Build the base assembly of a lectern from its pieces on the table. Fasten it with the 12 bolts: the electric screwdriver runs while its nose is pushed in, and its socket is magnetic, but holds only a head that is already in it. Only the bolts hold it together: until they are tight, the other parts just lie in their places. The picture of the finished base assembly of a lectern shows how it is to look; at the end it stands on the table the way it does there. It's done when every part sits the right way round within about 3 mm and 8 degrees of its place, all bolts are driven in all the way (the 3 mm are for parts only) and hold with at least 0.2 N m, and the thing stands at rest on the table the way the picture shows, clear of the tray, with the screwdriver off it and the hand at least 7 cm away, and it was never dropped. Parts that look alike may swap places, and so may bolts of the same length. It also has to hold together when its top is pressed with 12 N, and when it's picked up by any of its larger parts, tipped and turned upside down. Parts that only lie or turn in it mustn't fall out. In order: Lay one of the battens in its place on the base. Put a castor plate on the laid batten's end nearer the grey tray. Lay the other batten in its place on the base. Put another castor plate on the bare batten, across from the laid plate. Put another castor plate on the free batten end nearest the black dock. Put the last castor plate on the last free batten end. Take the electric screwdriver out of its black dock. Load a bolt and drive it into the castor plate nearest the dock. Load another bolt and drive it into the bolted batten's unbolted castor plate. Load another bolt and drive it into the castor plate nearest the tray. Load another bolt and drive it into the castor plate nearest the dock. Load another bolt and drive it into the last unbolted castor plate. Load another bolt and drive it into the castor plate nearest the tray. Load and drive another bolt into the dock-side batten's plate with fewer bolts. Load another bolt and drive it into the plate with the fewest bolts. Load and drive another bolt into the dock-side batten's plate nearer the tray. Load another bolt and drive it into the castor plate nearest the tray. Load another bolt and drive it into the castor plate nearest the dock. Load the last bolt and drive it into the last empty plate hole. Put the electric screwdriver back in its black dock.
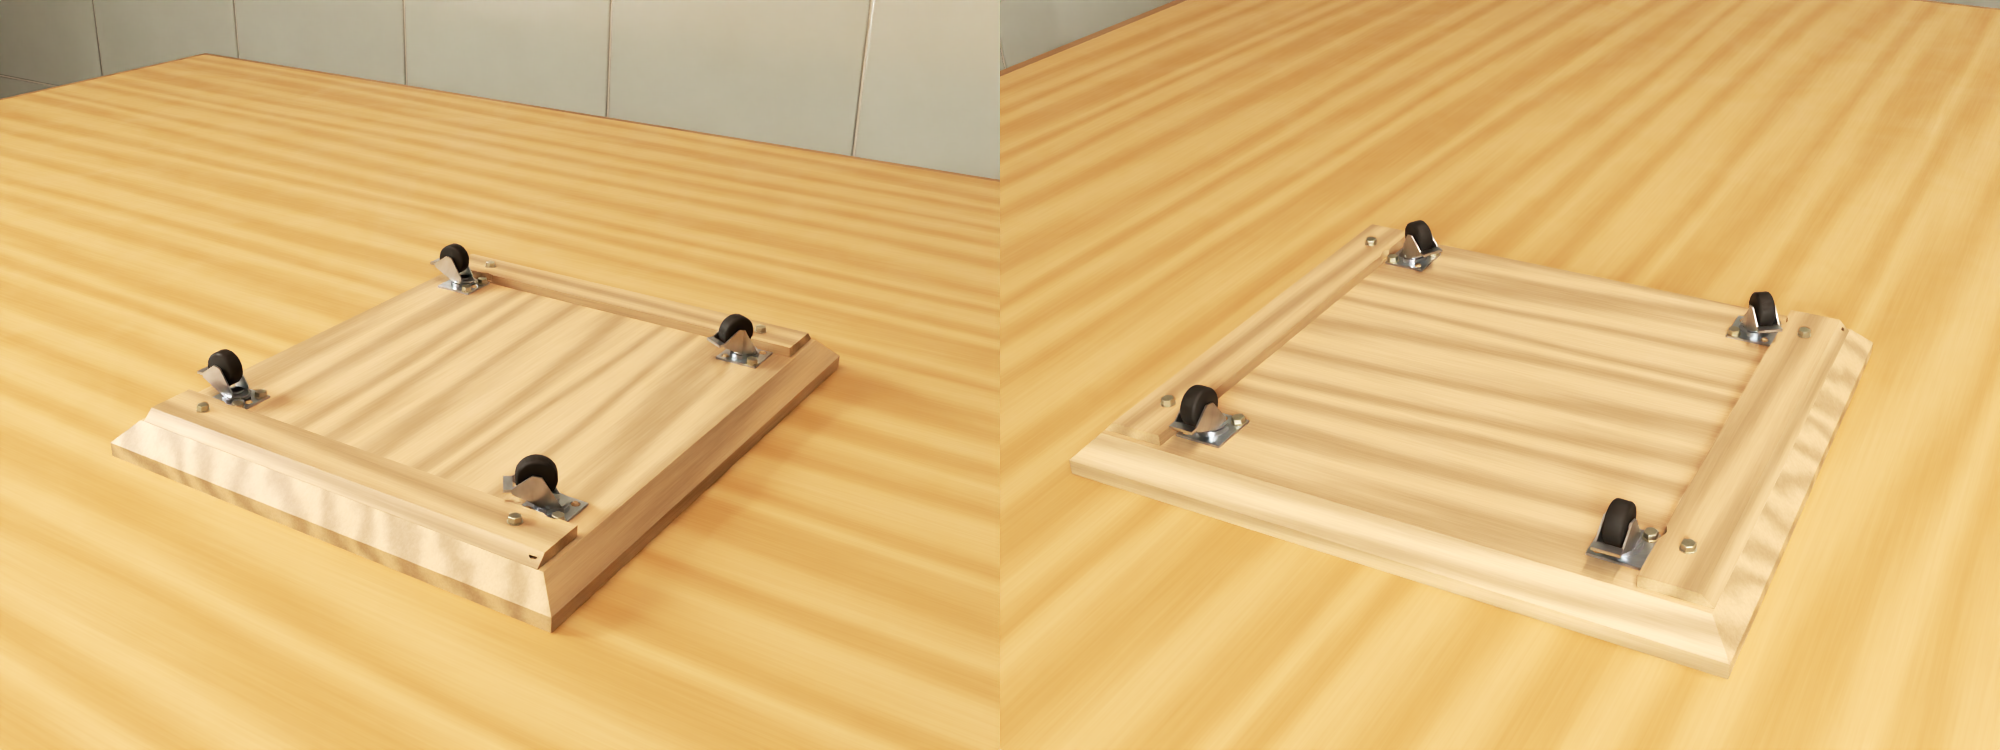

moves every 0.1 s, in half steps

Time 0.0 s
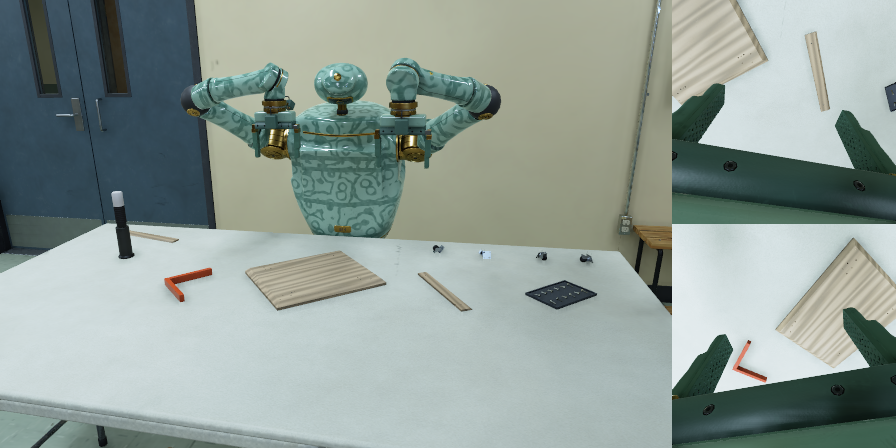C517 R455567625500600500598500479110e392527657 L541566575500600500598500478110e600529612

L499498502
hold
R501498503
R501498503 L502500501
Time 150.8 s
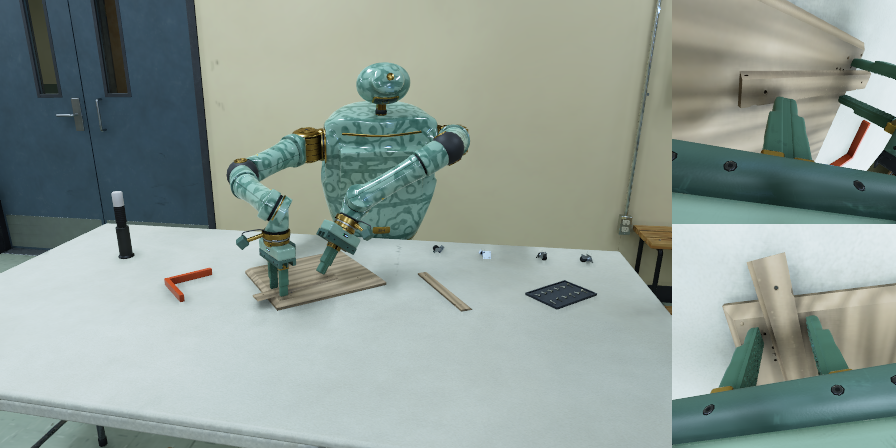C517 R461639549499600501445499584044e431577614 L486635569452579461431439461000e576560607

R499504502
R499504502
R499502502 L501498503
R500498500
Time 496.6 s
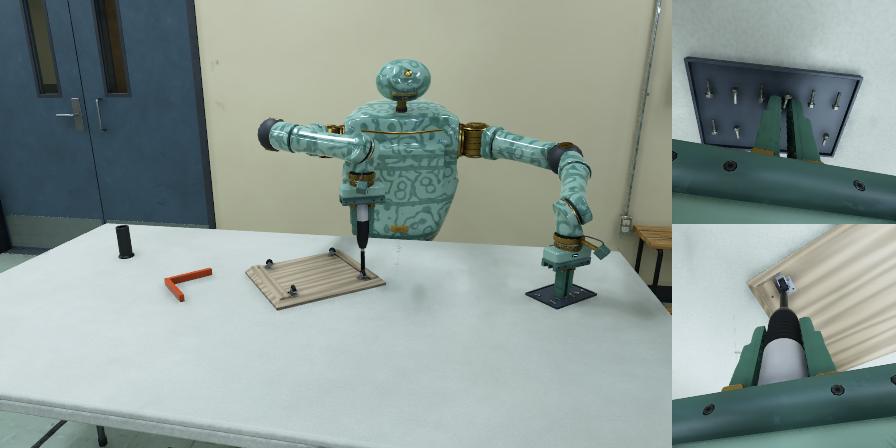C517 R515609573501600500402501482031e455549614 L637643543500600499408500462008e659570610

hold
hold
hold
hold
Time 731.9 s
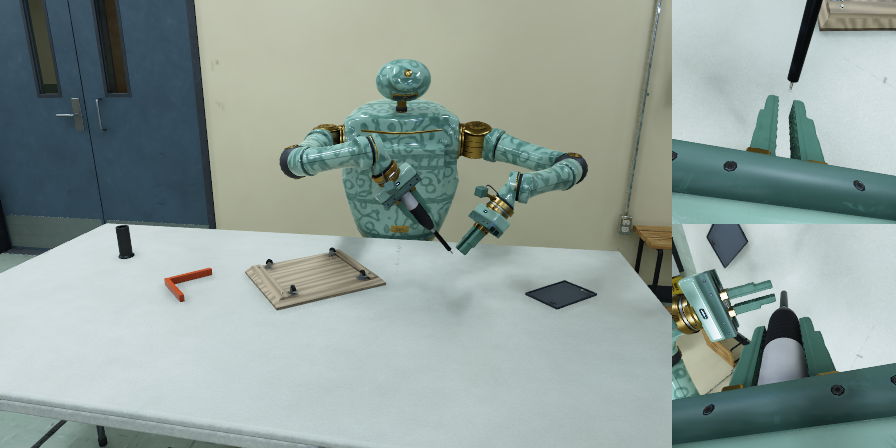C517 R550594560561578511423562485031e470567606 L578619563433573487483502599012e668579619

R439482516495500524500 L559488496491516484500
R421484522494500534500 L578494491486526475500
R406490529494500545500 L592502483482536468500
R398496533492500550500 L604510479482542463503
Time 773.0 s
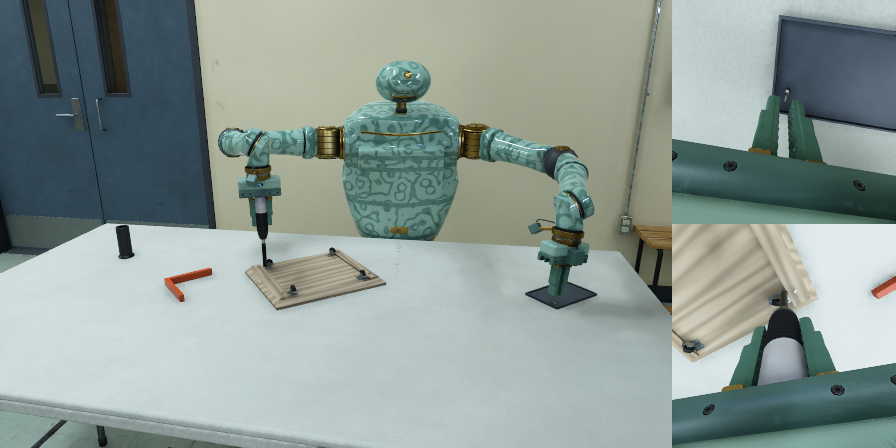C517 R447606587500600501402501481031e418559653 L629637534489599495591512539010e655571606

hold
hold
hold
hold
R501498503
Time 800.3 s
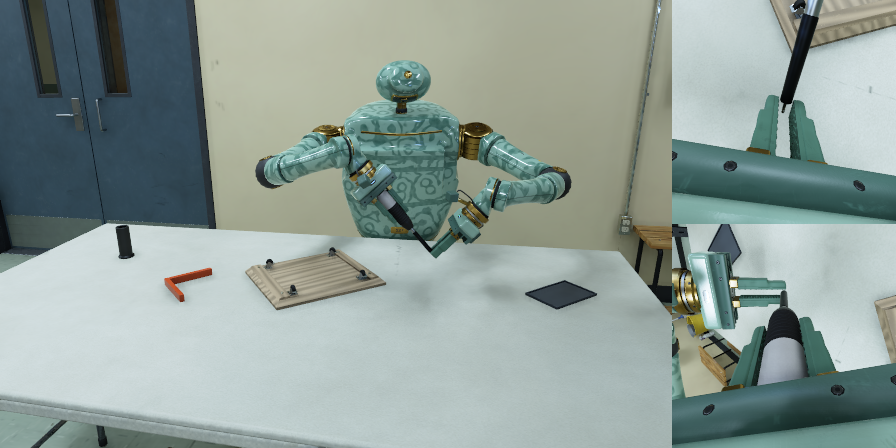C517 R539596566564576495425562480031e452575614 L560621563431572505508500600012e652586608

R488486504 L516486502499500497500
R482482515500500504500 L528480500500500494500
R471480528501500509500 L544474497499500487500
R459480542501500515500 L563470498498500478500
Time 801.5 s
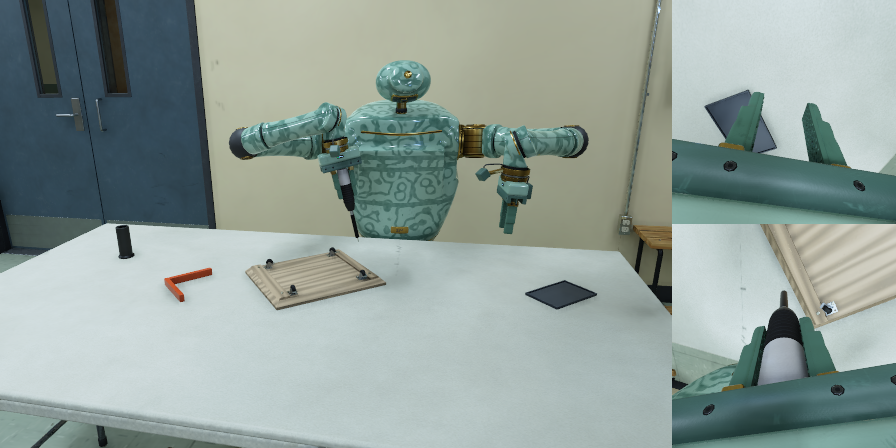C517 R504592604518598497403517482031e431557631 L607605563494600500507501600039e663558612

R442516575503500531500 L534492500498502482500
R452522561504500525500 L518496502499502491500
R464526544502500518500 L506498502500500496500
R477530528502500511500 L501500503
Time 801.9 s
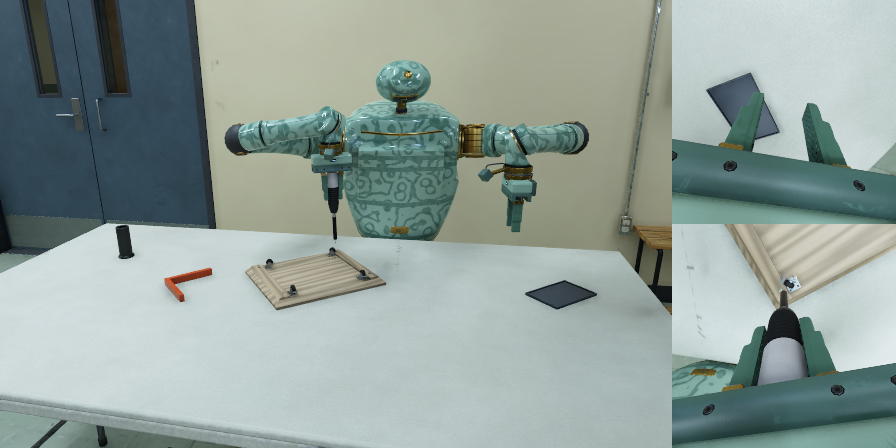C517 R495598615501600498402501482031e427555638 L610605563500600499508501600039e663555613

R486526514502500507500 L499500502
R495520507
R499512504
hold
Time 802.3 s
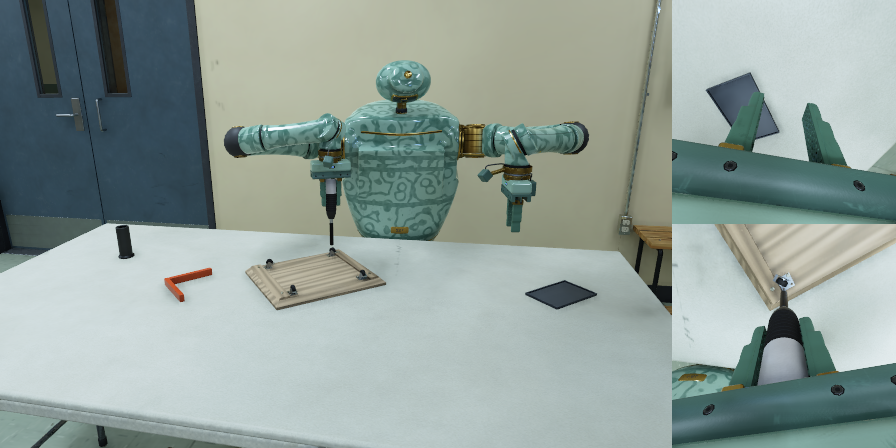C517 R494602616499600499402499482031e426557639 L610605563500600499508501600039e663555613

R499500502
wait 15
R502500501
R500504500
R500506500
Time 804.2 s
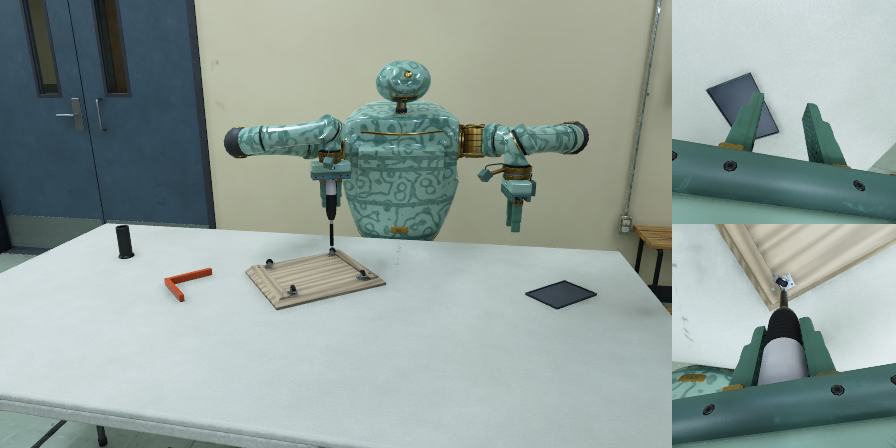C517 R494603616499600499402499482031e426557639 L610605563500600499508501600039e663555613

R499506502
R499506502
R499506502
R500504500
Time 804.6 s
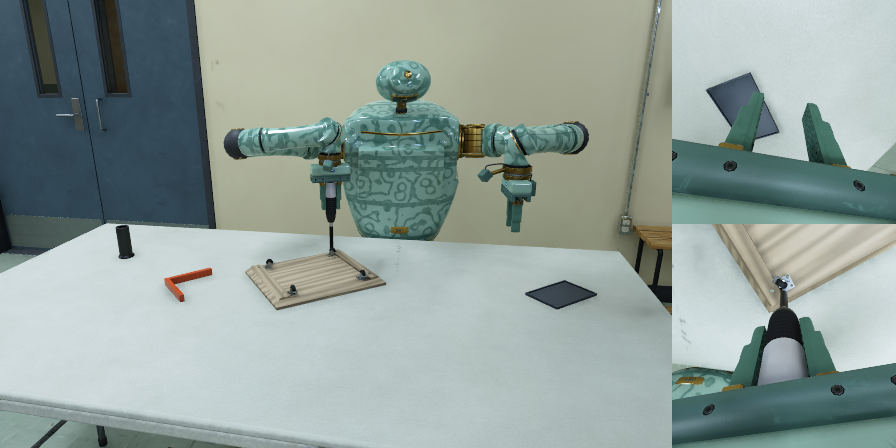C517 R494605616500600499402499482031e426558639 L610605563500600499508501600039e663555613

hold
R502500501
R501500503
R499500502
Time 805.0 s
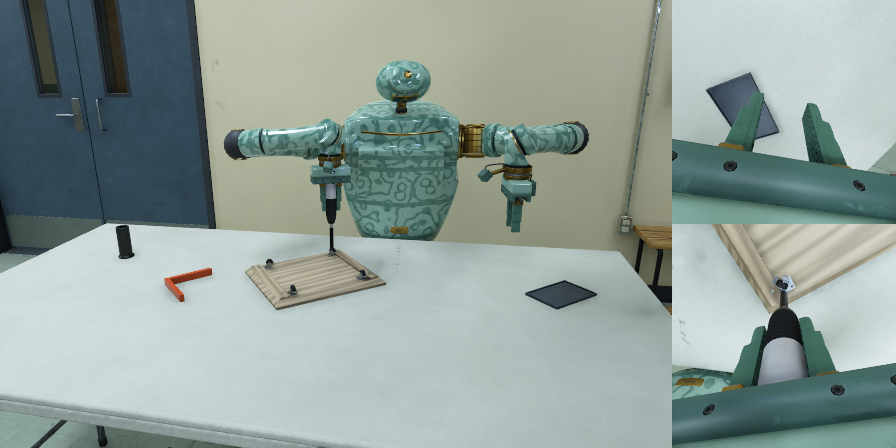C517 R494605616499600499402499482031e426559639 L610605563500600499508501600039e663555613

R499500502
R501502503
R501502503
R499502502
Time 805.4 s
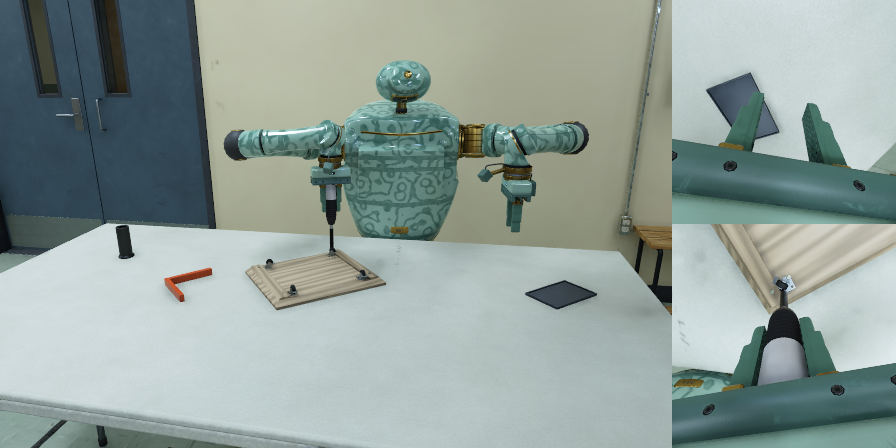C517 R494606616499600498402499482031e426559639 L610605563500600499508501600039e663555613

R499502502
R499502502
R499502502
R499502502
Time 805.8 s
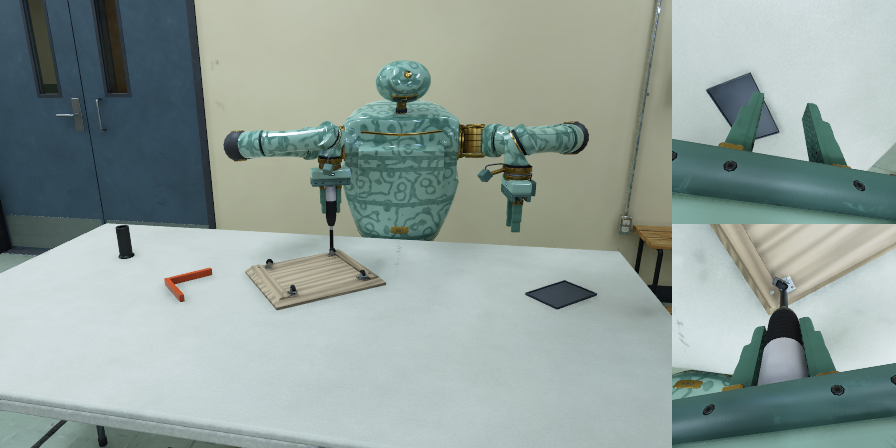C517 R494607616500600498402499482031e425560639 L610605563500600499508501600039e663555613

R499498502
hold
hold
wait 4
R501498503
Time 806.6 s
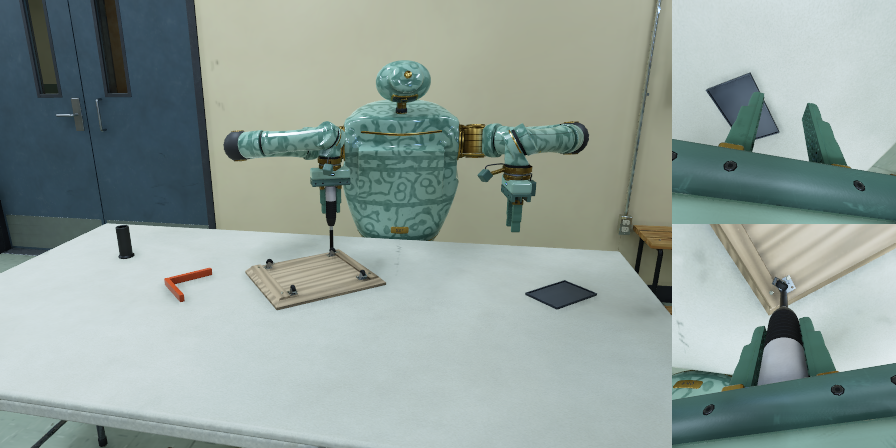C517 R494607616500600498402500482031e425560639 L610605563500600499508501600039e663555613

R501502503
R501504503
R499506502
R499506502
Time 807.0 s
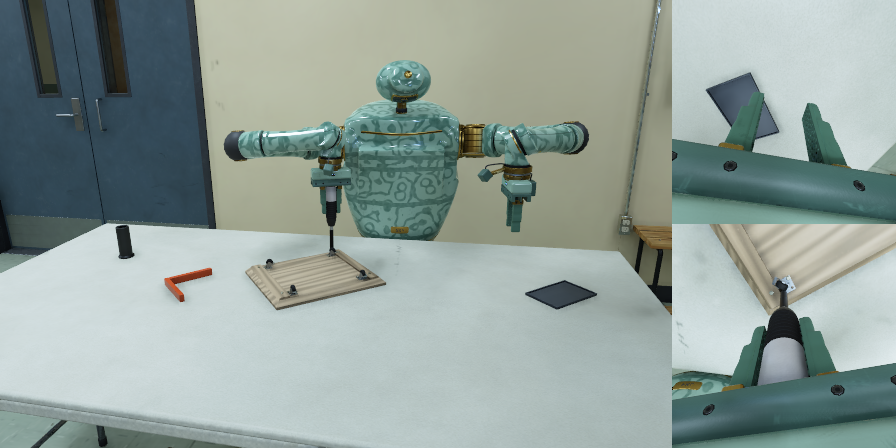C517 R494607616499600498402499482031e425560639 L610605564500600499508501600039e663555613

R499506502
hold
hold
hold
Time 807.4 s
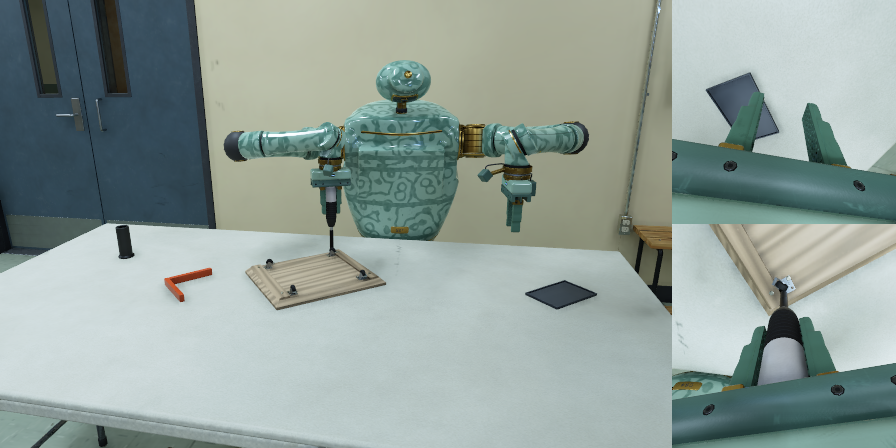C517 R494608616500600498402499482031e425560639 L610605564500600499508501600039e663555613

hold
hold
Re501512498
R499506502
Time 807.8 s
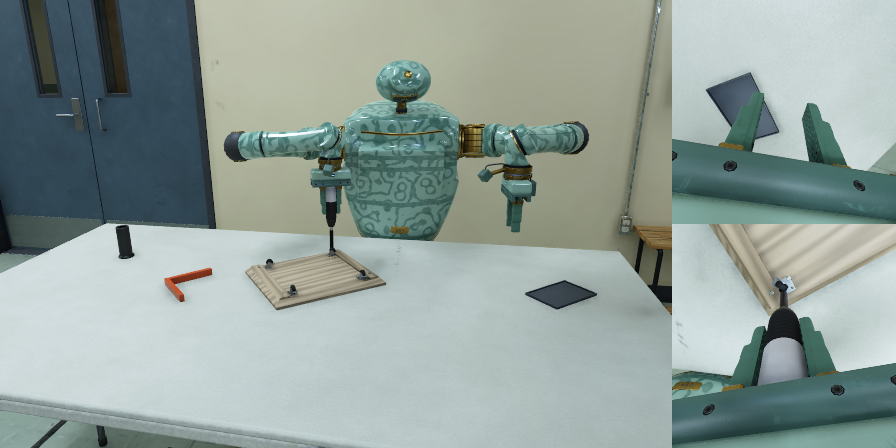C517 R494608616500600498402499482031e425561639 L610605564500600499508501600039e663555613

hold
R499506502
R499506502
hold
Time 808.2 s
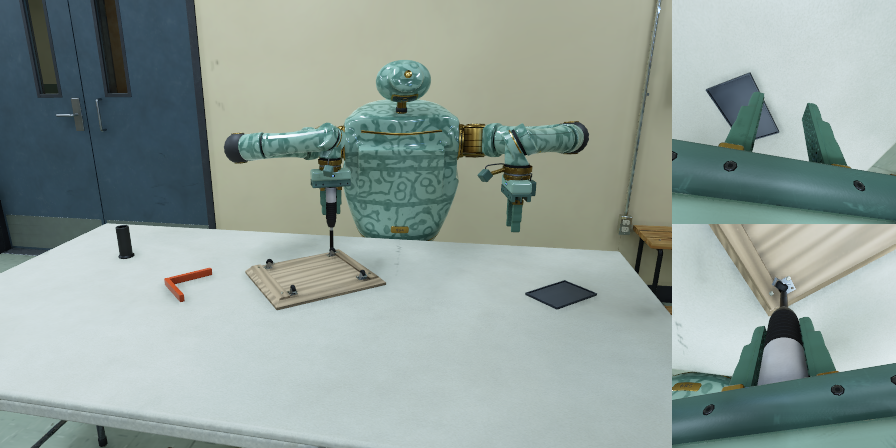C517 R494608616500600498402499482031e425562639 L610605564500600499508501600039e663555613

R499506502
hold
R499506502
hold
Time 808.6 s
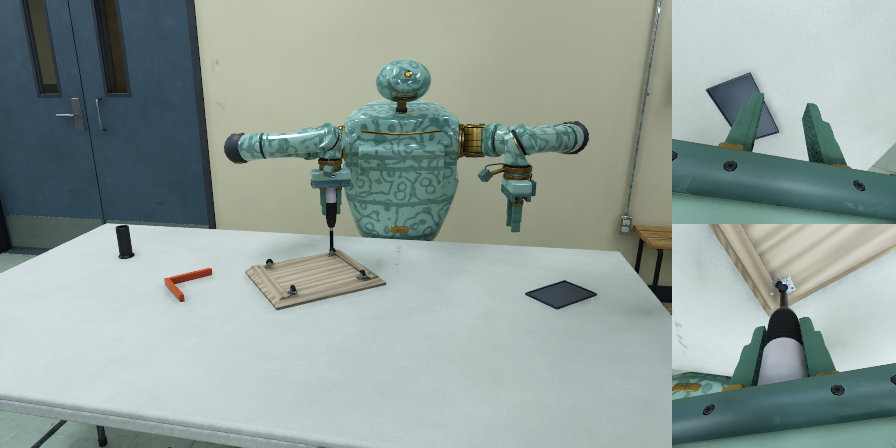C517 R494608616499600498402499482031e425562639 L610605564500600499508501600039e663555613

R499506502
hold
R499506502
hold
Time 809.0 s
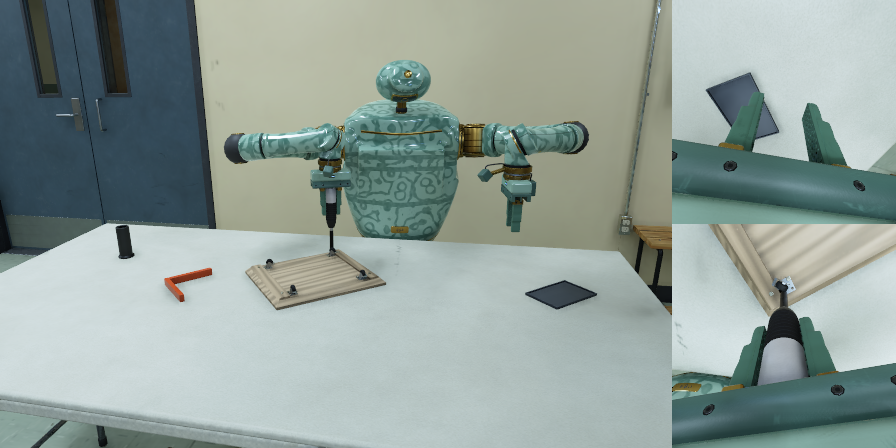C517 R494609616500600498402499482031e425562639 L610605564500600499508501600039e663555613

R499508502
hold
hold
hold
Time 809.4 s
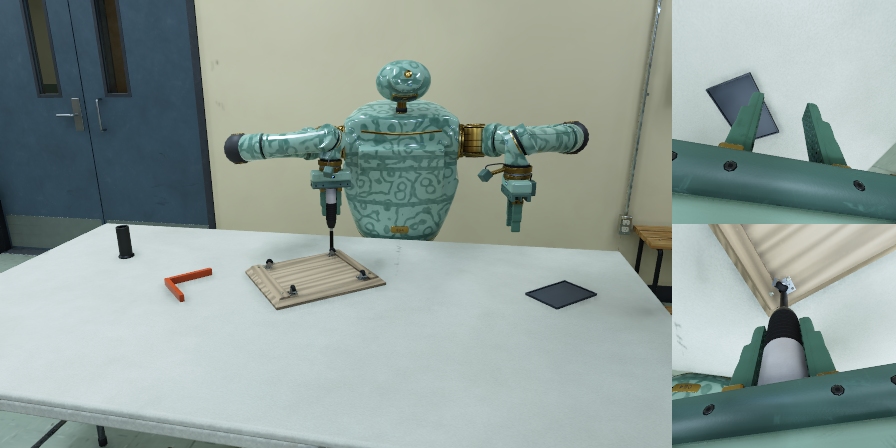C517 R494609616500600498402499482031e425562639 L610605564500600499508501600039e663555613

hold
hold
hold
R499508502
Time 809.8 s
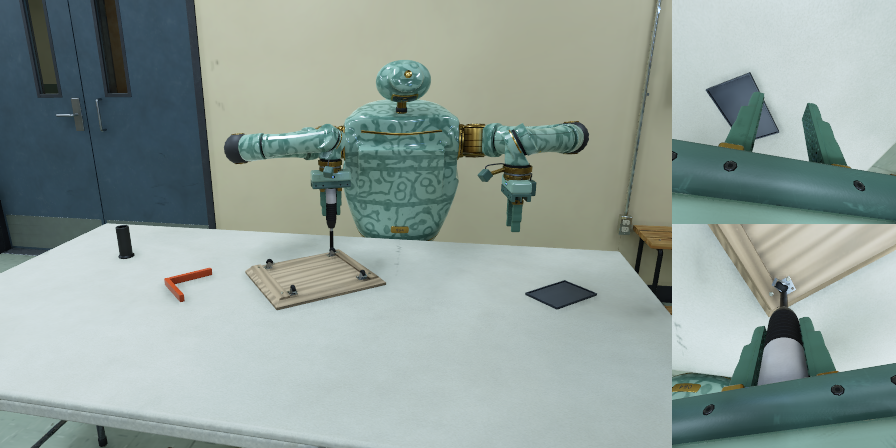C517 R494609616500600498402499482031e425562639 L610605564500600499508501600039e663555613

hold
hold
hold
hold
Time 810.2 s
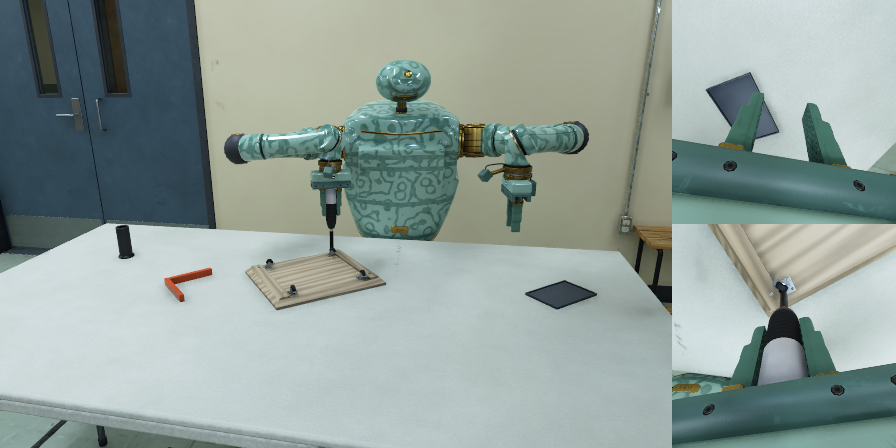C517 R494609616500600498402499482031e425562639 L610605564500600499508501600039e663555613

hold
R499508502
hold
hold
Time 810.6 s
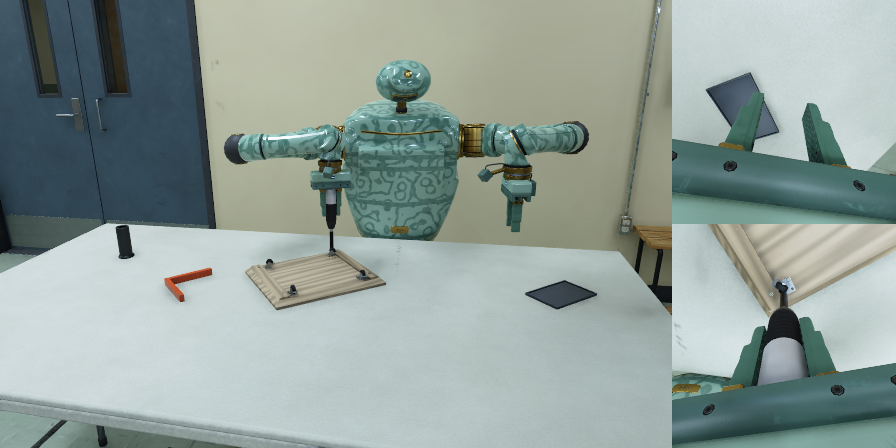C517 R494609616500600498402499482031e425562639 L610605564500600499508501600039e663555613

R499506502
hold
hold
R499508502
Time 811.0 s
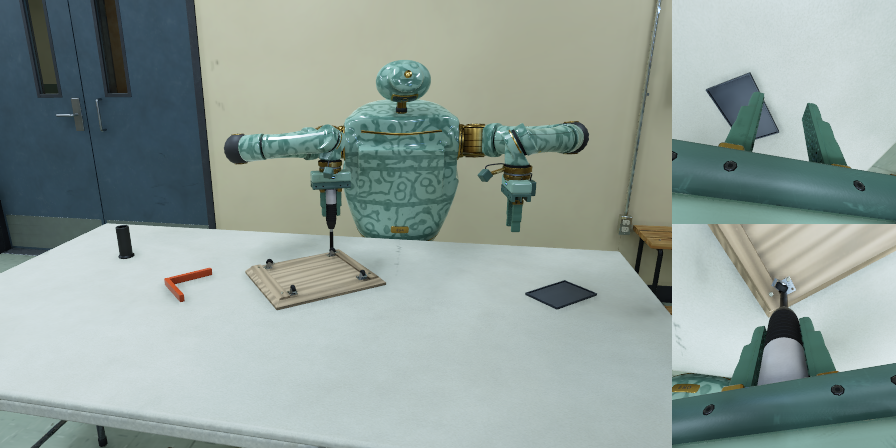C517 R494609616499600498402499481031e425562639 L610605564500600499508501600039e663555613

hold
hold
hold
hold
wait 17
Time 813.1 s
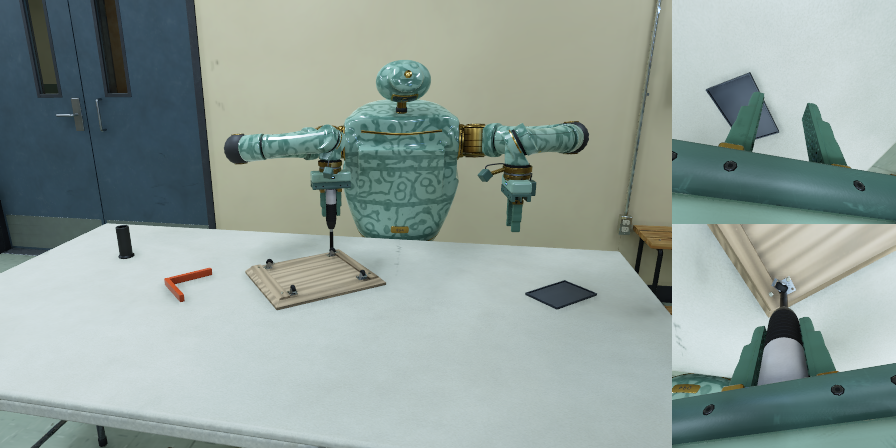C517 R494609616499600498402499482031e425562639 L610605564500600499508501600039e663555613

hold
hold
hold
hold
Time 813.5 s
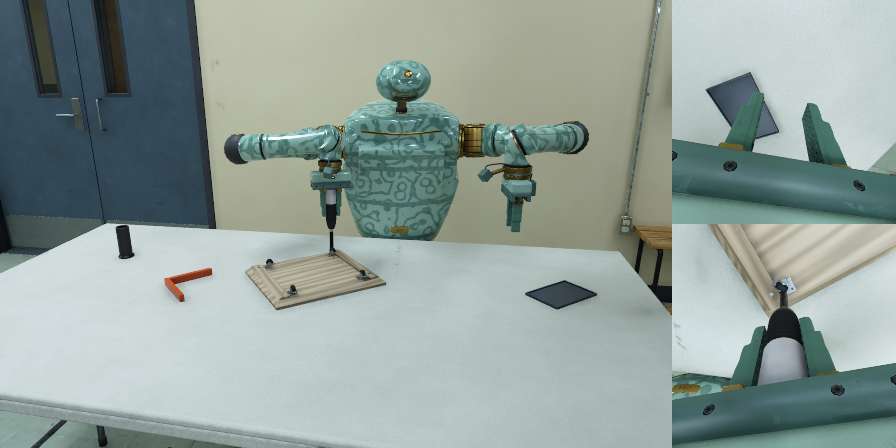C517 R494609616499600498402499482031e425562639 L610605564500600499508501600039e663555613

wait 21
R499506502
R501478503
R502438505
R502426505
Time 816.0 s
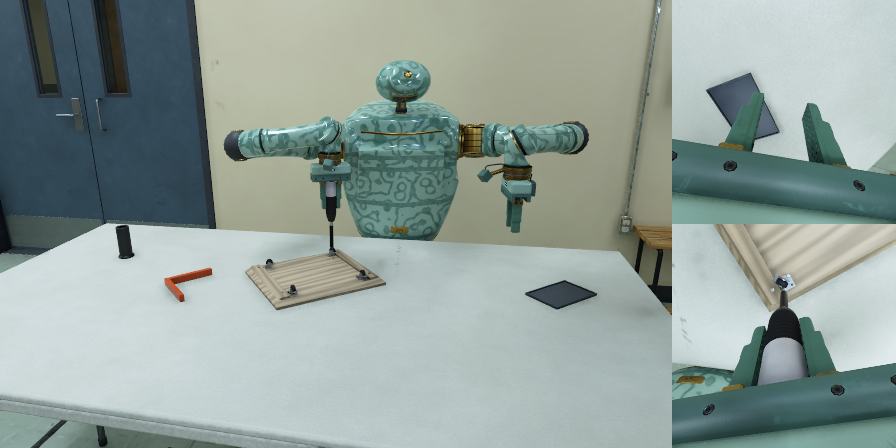C517 R494601617500600498402499482031e426559638 L610605563500600499508501600039e663555613

R503438503
R502458501
R502470501
R502480501
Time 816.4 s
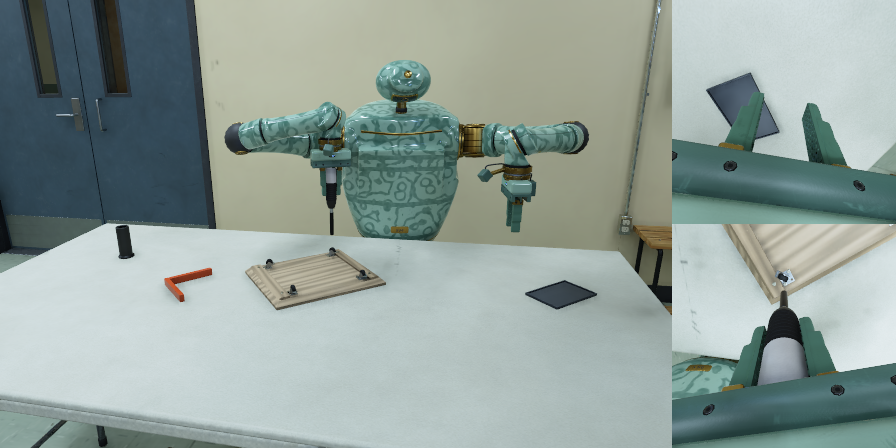C517 R494594617499600499402499482031e427554638 L610605563500600499508501600039e663555613

R499488502
hold
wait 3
R500498500
hold
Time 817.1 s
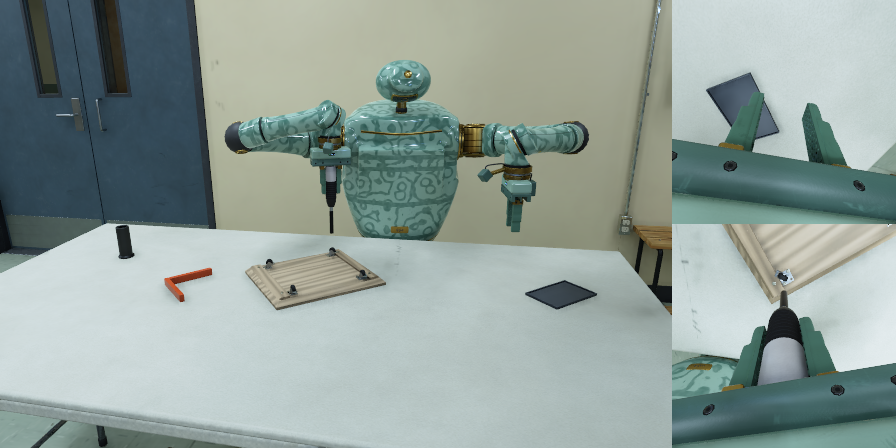C517 R494593617499600499402499482031e427554638 L610605563500600499508501600039e663555613

B500495497
B499484492
B498470486
B498459481
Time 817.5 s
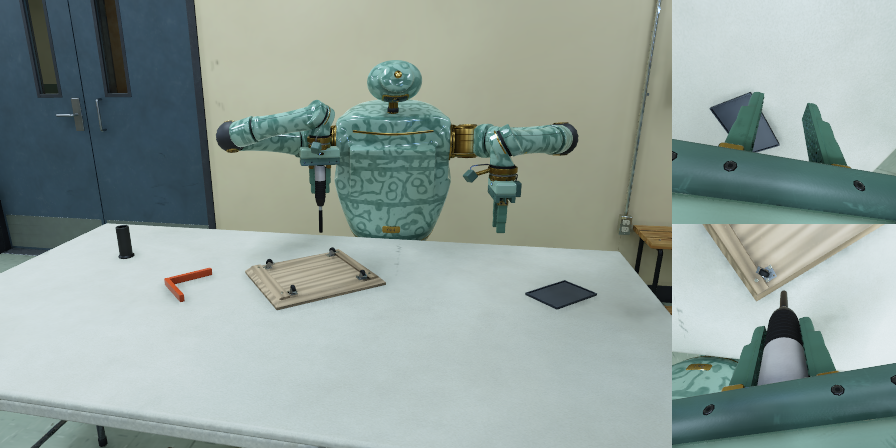C517 R483593620499600499401499485031e419554642 L597605563500600499511501599039e654555611

B497451477
B497447475
B497447474
B497450476
